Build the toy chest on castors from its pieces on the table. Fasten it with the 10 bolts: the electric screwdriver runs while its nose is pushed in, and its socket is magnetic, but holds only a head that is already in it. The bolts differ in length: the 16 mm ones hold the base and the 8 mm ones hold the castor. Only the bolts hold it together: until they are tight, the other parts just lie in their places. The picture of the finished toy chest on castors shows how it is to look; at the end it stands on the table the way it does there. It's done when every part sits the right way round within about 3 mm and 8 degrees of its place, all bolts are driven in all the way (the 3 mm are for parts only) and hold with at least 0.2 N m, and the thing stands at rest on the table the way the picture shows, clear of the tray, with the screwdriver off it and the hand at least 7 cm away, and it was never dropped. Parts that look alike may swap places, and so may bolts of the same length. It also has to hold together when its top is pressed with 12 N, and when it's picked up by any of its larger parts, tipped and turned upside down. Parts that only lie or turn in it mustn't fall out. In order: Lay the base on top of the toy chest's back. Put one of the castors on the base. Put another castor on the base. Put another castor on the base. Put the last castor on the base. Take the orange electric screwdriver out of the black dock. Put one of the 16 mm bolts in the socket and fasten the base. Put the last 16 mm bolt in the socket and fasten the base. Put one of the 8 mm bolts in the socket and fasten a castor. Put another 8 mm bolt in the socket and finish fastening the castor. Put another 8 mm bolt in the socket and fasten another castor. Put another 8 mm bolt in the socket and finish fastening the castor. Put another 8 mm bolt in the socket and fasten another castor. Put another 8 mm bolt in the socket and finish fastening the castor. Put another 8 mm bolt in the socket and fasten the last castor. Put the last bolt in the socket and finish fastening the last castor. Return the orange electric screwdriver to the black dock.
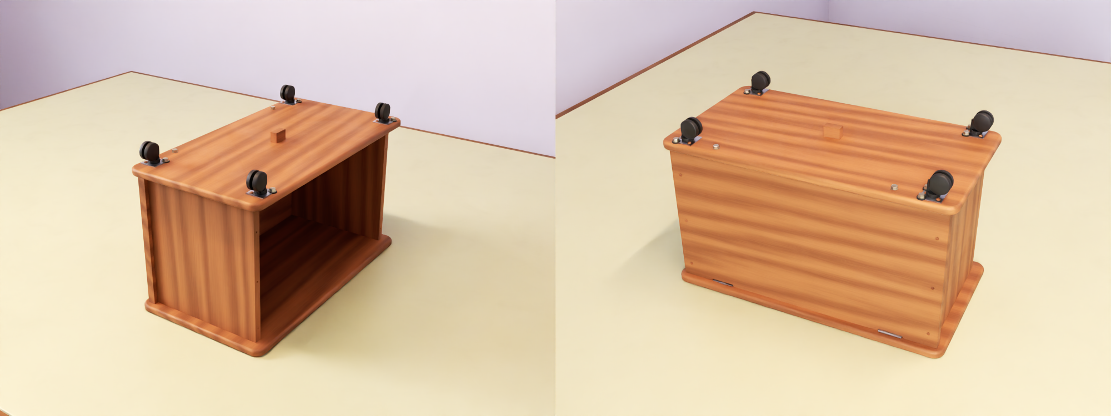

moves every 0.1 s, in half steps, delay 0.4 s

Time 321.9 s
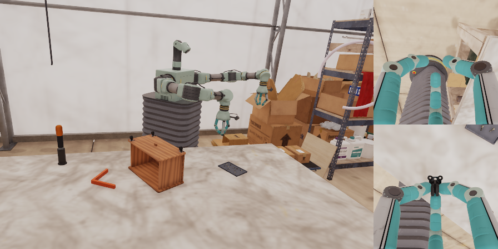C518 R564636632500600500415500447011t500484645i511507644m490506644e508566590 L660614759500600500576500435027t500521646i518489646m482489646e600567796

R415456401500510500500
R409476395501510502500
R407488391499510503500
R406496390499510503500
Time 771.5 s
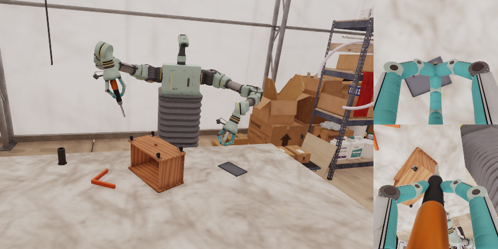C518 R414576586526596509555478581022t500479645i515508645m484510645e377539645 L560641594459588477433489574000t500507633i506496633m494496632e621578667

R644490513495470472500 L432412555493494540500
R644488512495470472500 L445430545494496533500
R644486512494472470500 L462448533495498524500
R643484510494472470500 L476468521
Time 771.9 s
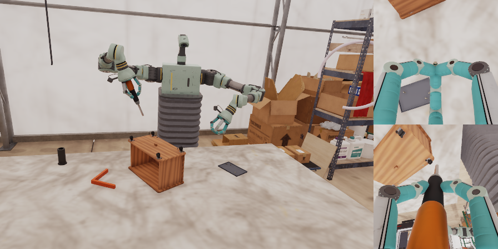C518 R436575588537592514537472589022t500479645i515508645m484510645e383542639 L547625602441575469434477571000t500507633i506496633m494496632e626579675

R643484510491472469500 L488482512499500507500
R644486512491472469500
R642488512491472469500 L497496503501500502500
R638494514490474470500
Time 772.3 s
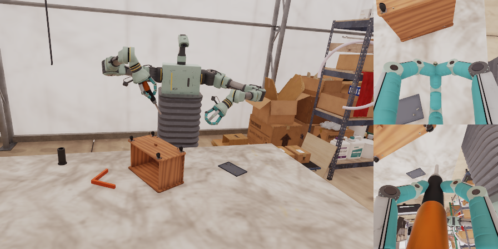C518 R458574590547586519518470594022t500479645i515508645m485510645e391546633 L537613609430562465437468570000t500507633i506496633m494496632e628579680

R632498514490478472500
R618510518490482476500
R604520520492486482500
R581530523495492487500
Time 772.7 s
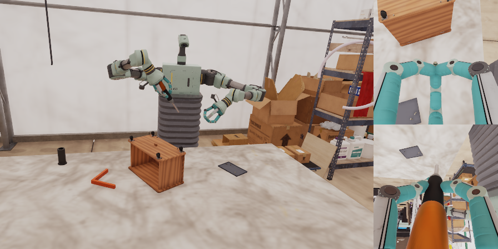C518 R480572591557579523499472596021t500479645i515508645m485510645e401550626 L536611610428560464437466570000t500507633i506496633m494496632e628580680

R561532522m534477469
R541530520
R526522515
R513512510
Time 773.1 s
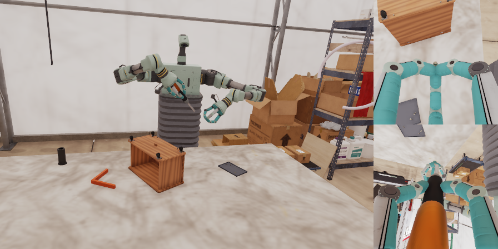C518 R500573594564572527486477596021t500479645i515508645m485510645e412555621 L536611610428559465438466570000t500507633i506496633m494496632e628580680

R505504507
hold
hold
hold
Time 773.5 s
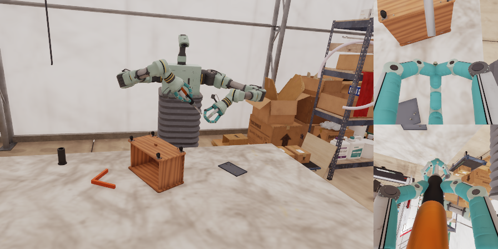C518 R508578596565571527483479596021t500479645i515508645m485510645e416560620 L536611610428559465438466570000t500507633i506496633m494496632e628580680

hold
hold
hold
hold
Ri466481472
Rm534476469
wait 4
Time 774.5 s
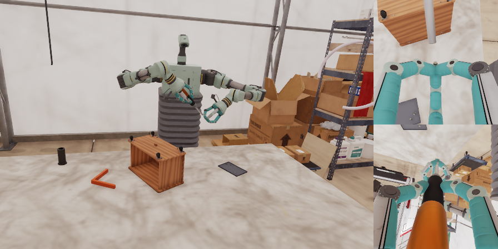C518 R509579597566571527483479596021t500479645i515508645m485510645e416561620 L536611610428559465438466570000t500507633i506496633m494496632e628580680

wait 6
Ri465481470m535479469
R502500506
R506506508
R513514510500498500500
R516518513
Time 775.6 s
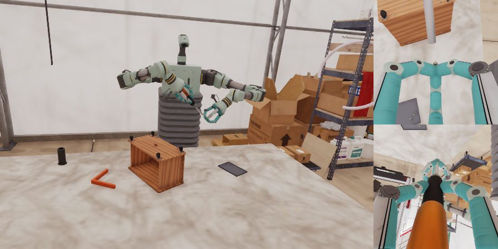C518 R509579597566571527483479596021t500479645i515508645m484510645e416561620 L536611610428559465438466570000t500507633i506496633m494496632e628580680

R516518513
R514516512
R508510510
R506506508 L497496503
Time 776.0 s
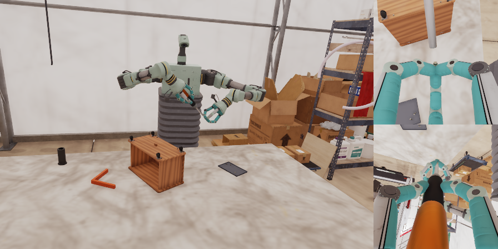C518 R510581597565571527483479596021t500479645i515508645m485510645e416562620 L536611610428559465438466570000t500507633i506496633m494496632e628580680

R505504507
R505502507
R502502506
R502502506
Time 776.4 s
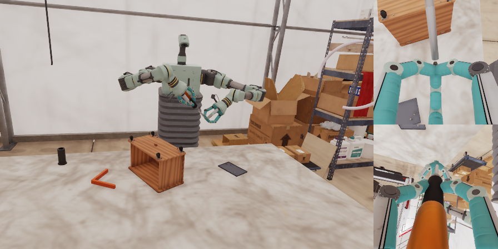C518 R513584599565571527482479596021t500479645i515508645m485510645e418564619 L536611610428559465438466570000t500507633i506496633m494496632e628580680

R502504506 Li496505497
R502504506
R503504507
R505502507
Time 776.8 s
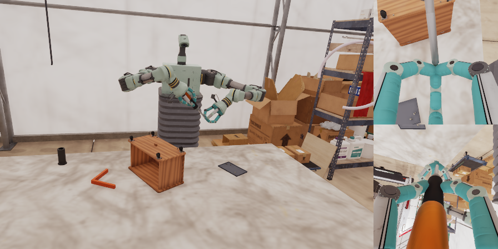C518 R514584599565571527482479596021t500479645i515508645m485510645e418564619 L536611610428559465437466570000t500507633i506496633m494496632e628580681

R505504507
R505504507
R506506508 Li495504497
R506506508
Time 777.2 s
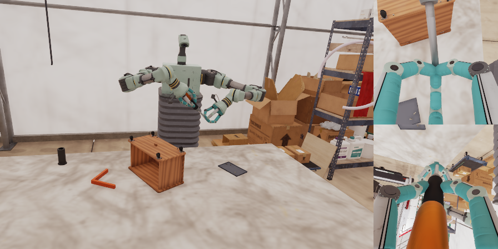C518 R514585600565571527483479596021t500479645i515508645m485510645e419565619 L536611610428560465437466570000t500507633i506496633m494496632e628580681

hold
R505504507
hold
R503502507502500499500
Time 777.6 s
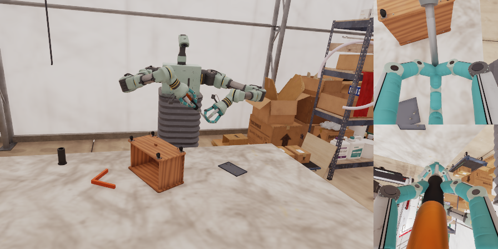C518 R515586600565571527483479596021t500479645i515508645m485510645e419565619 L537611610428560465437466570000t500507633i506495633m494496632e628580681

hold
hold
Li496504496
hold
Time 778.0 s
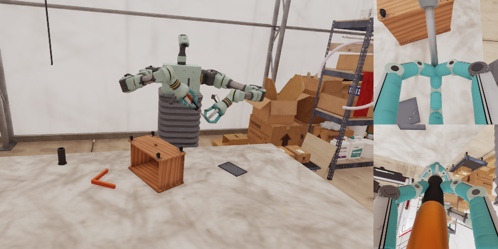C518 R515586600565571527483479596021t500479645i515508645m485510645e419566619 L537612610428560465437466570000t500507632i505495633m493497632e628580681

Re502486499 Lt500497498
L496494502t500496497i495504495m507503496
L499496503i494504495
L502500504t500495497i494505494m508504495
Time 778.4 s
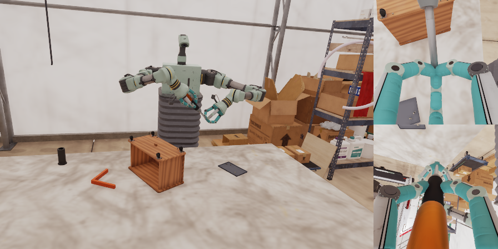C518 R515586600566570527483479596021t500479645i515508645m485510645e419566619 L537612610428560465437466570000t500506632i505496633m493497632e628580681

L504504505i493505494m509504495
L507506506i494504494m508504495
L507506506t500500499i498502497m504501498
L510510509t500505500i504498499m498498500
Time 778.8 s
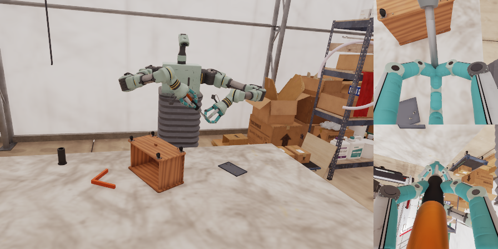C518 R516586600566570527483479596021t500479645i515508645m485510645e418564619 L537612610428560465437466570000t500506632i505496632m493497632e628579681

L515518511t500507501i506497500m495496501
L521524513
L523526514
L521522513m499499500
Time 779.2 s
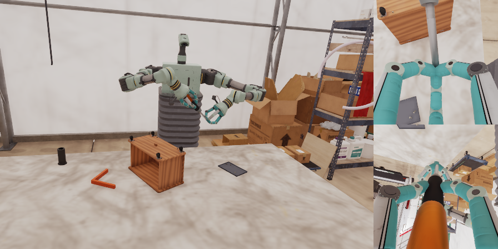C518 R516587600566570528483478596021t500479645i515508645m485510645e419564619 L538613611428559464438466570000t500506632i506497632m493497632e629579683

Lt500501500
hold
hold
hold
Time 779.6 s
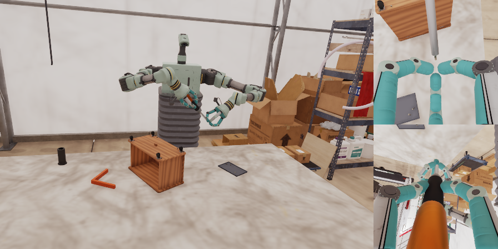C518 R516587601565570528483478596021t500479645i515508645m485510645e419564619 L541617612428559464438466570009t500512633i511494632m489493633e630580686

hold
hold
Le495526498
hold
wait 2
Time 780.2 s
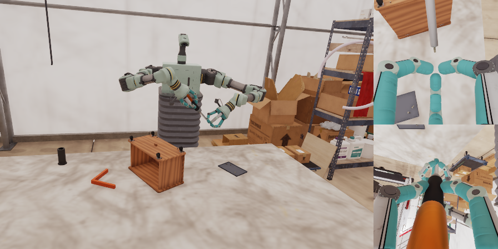C518 R516587600565570528483478596021t500479645i515508645m485510645e419564619 L542618613428559465438466570010t500513633i511494632m489493632e631580687

hold
hold
hold
hold
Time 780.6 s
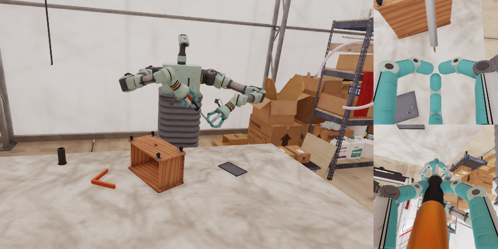C518 R516587600565570528483478596021t500479645i515508645m485510645e419565619 L543618613428559465438466570010t500513633i511494632m489493632e630583688

hold
hold
hold
hold
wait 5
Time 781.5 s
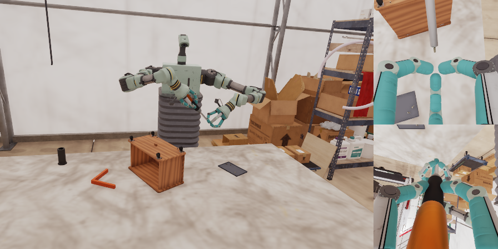C518 R516587600565570528483478596021t500479645i515508645m485510645e419565619 L543618613428559465438466570010t500513633i511494632m489493632e630583688

hold
hold
hold
hold
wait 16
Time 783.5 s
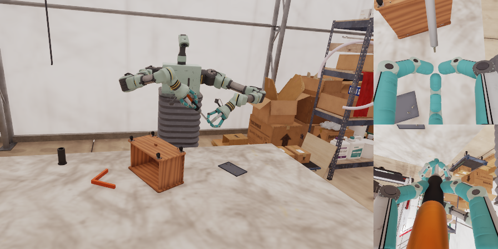C518 R516587600565570528483478596021t500479645i515508645m485510645e419565619 L543618613428559465438466570010t500513633i511494632m489493632e630583688

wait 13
R496494502
R491490499498498501500
R481486497496498502500
R459484489491494504500
R436482481484490509500
R407482469476482514500
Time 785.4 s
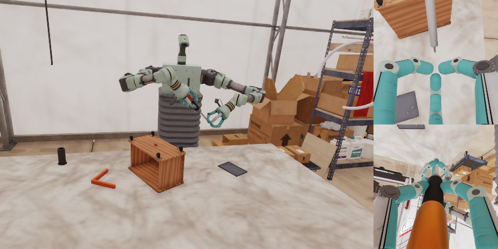C518 R516587600565570528483478596021t500479645i515508645m485510645e419565619 L543618613428559465438466570010t500513633i511494632m489493632e630583688

R386484461469476519500
R372490454466470523500
R367492452464468524500
R365494448463466526500
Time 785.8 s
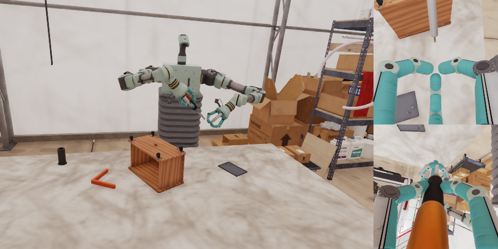C518 R512586599564572527481481596021t500479645i515508645m485510645e417562620 L543618613428559465438466570010t500513633i511494632m489493632e630583688

R365494446464464528500
R362494445467462529500
R360494446467460531500
R360492446469460530500
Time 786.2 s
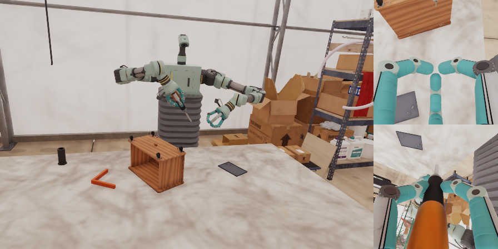C518 R494585592553582522469495595021t500479645i515508645m485510645e410554622 L542618613428559465438466570010t500513633i511494632m489493632e630583688

R362492445470460532500
R363494447473460533500
R366500450475460534500
R377508454481462532500
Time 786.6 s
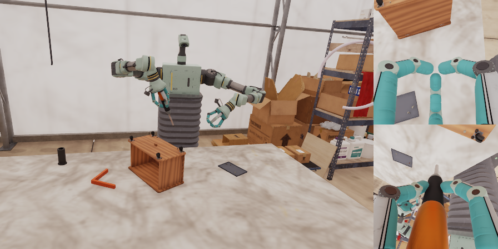C518 R474585583537592515452506587021t500479645i515508645m485510645e405545625 L542618613428559465438466570010t500513633i511494632m489493632e630583688

R392516460483466527500
R419524471487474521500
R442528481491482515500
R466526490
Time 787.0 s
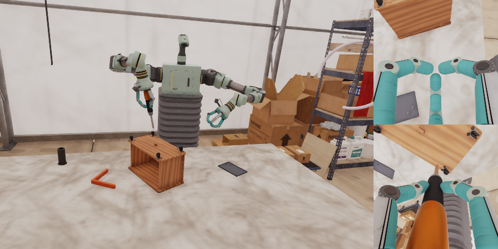C518 R453585574520598506434509574021t500479645i515508645m485510645e402538628 L542618613428559465437466570010t500513633i511494632m489493632e630583688

R484522498498494505500
hold
R499504503
hold
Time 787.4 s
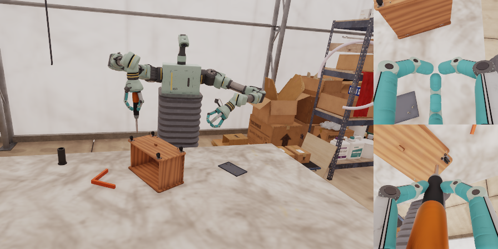C518 R438589567507600501422505562021t500479645i515508645m485510645e400537629 L542618613428559465437466570010t500513633i511494632m489493632e630583688

hold
hold
hold
hold
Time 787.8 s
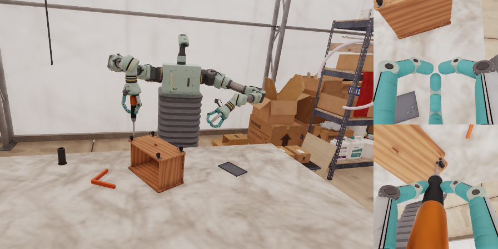C518 R436592567505600500420504560021t500479645i515508645m485510645e400538629 L542618613428559465437466570010t500513633i511494632m489493632e630583688

hold
hold
hold
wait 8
R500496504
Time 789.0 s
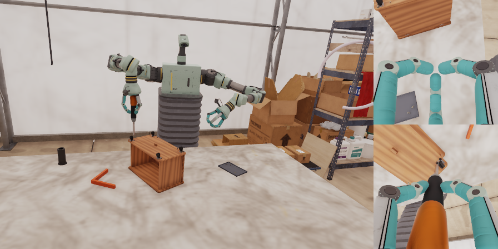C518 R436592567505600500420504560021t500479645i515508645m485510645e400538629 L542618613428559465437466570010t500513633i511494632m489493632e630583688

R500502504
R500508504
R502516504
R502522504
R502522504
R500518504
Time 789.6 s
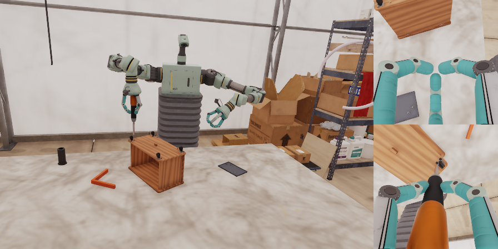C518 R436592567505600500420504560021t500479645i515508645m485510645e400538629 L542618613428559465437466570010t500513633i511494632m489493632e630583688

R499510503
R500506504
hold
R500502504
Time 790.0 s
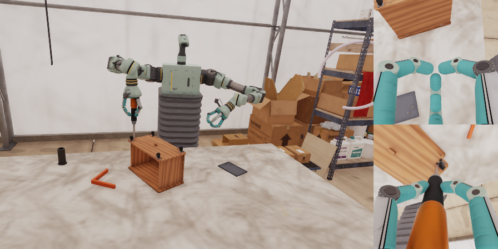C518 R437596567505600500420504560021t500479645i515508645m485510645e399540629 L542618613428559465437466570010t500513633i511494632m489493632e630583688

R499502503
R499502503
hold
R499500503
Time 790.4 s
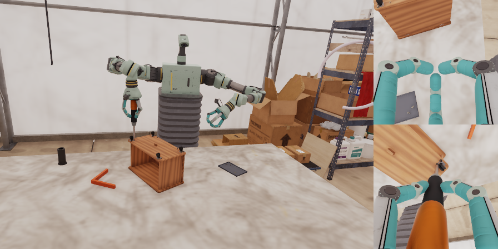C518 R437598567505600500420504560021t500479645i515508645m485510645e399541629 L542618613428559465437466570010t500513633i511494632m489493632e630583688

hold
hold
hold
hold
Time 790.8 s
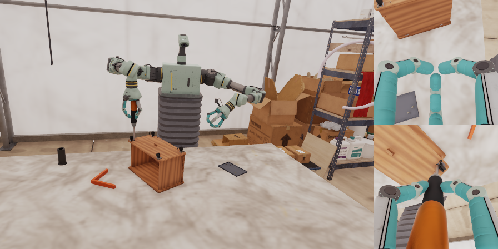C518 R437599567505600500420504560021t500479645i515508645m485510645e399542629 L542618613428559465437466570010t500513633i511494632m489493632e630583688

hold
hold
Re507494497
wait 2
R500498504
R500502504
R500506504
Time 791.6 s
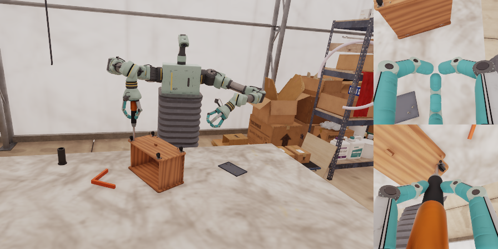C518 R437599567505600500420504560021t500479645i515508645m485510645e399542629 L542618613428559465437466570010t500513633i511494632m489493632e630583688

R499514503t500527484i468482474m532480474
R497520503t500513494i484491491m516490491
R495528504501500502500t500499500i500500501m500500501
R495530504503500501500t500498500i501501500m499501500
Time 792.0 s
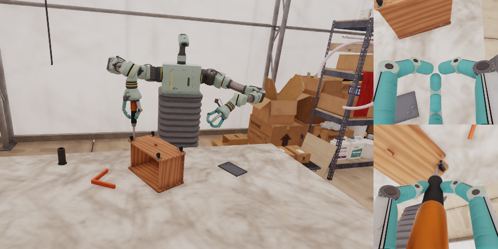C518 R437599567505600500420504560021t500479645i515508645m485510645e399541629 L542618613428559465437466570010t500513633i511494632m489493632e630583688

R494536502t500501500i499500500m500499500
R494540502t500500499i500500499m500500499
R494544502504500500500t500497500i502502500m497501500
R494546502t500489500i512507500m489505500
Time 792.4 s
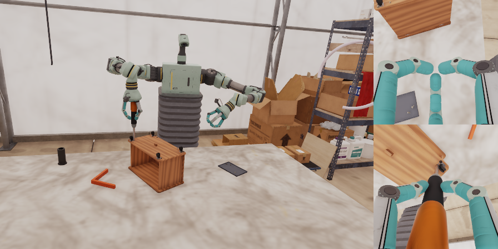C518 R437600567505600499420504560023t500479645i516508645m484511646e398542629 L542618613428559464437466570010t500513633i511494632m489493632e630583688

R494548502t500493501i508505501m492503501
R493550503506500498500t500495501i508505501m493503501
R493552503t500500501i501501501m500499501
Rt500504501i497499501m502498501
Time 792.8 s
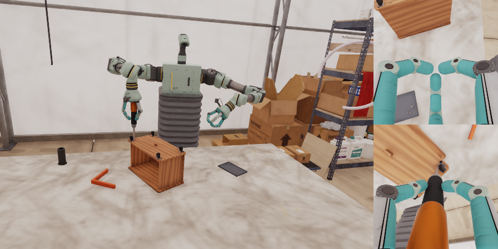C518 R437601567505600499420504560027t500476645i517509645m482512645e399543628 L543618613428559464438466570010t500513633i511494632m489493632e630583687

Rm503498500
Rt500505498i494497498m507496497
Rt500514494i483490492m518489491
R493552505t500522489i473484484m528484484
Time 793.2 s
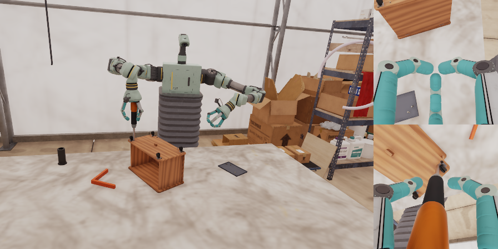C518 R437601567506600499420505560045t500469646i526515646m474515647e399543628 L543618613428559464438466570010t500513633i511494632m489493632e630583687

Rt500529485i467481475m534481475
Rt500528484i467481474m534480473
hold
hold
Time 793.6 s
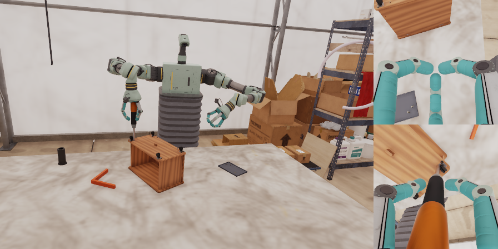C518 R437601567506600499420505560028t500476645i519511645m482510644e399544628 L543618613428559464438466570010t500513633i511494632m489493632e630583687

hold
hold
hold
hold
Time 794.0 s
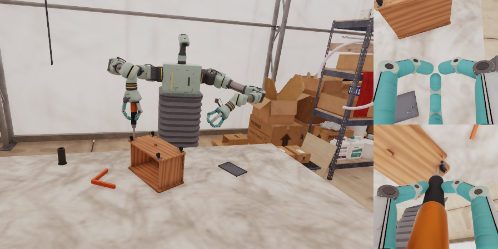C518 R437601567506600499420505560022t500480644i516509643m484510644e399544628 L543618613428559464438466570010t500513633i511494632m489493632e630583687

R493552503
hold
hold
hold
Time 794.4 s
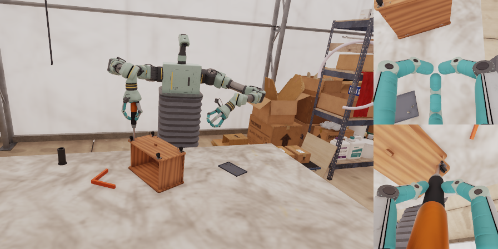C518 R437601567506600499420505560022t500480644i516509643m484510644e399544628 L543618613428559464438466570010t500513633i511494632m489493632e630583687

hold
hold
hold
hold
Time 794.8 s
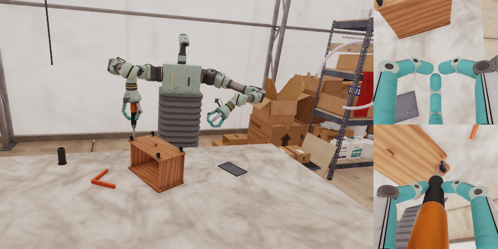C518 R437601567506600499420505560022t500480644i516509643m484510644e399544628 L543618613428559464438466570010t500513633i511494632m489493632e630583687

R493552505
hold
hold
hold
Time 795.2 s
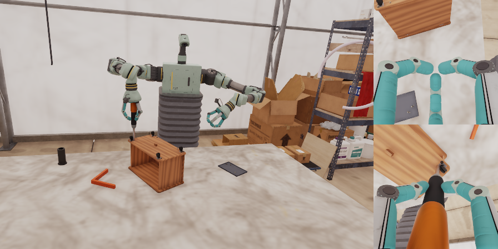C518 R437601567506600499420505560022t500480644i516509643m484510644e399544628 L543618613428559464438466570010t500513633i511494632m489493632e630583687

hold
hold
hold
hold
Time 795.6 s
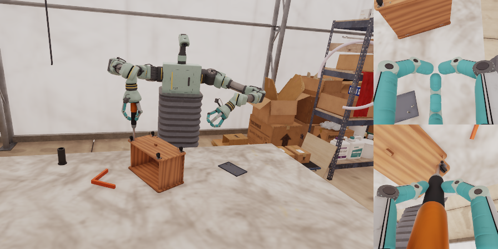C518 R437601567506600499420505560022t500480644i516509644m484510644e399544628 L543618614428559464438466570010t500513633i511494632m489493632e630583687

hold
hold
hold
hold
